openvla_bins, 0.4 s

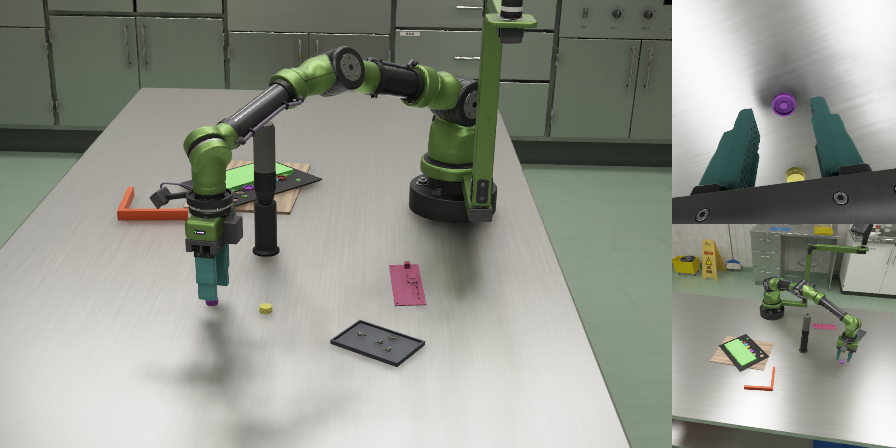R -190 94 1546, -1 93 38, 23 -36 90, 44. Camera 712, 1 -92 -38

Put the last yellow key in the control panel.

128 137 132 129 127 129 102
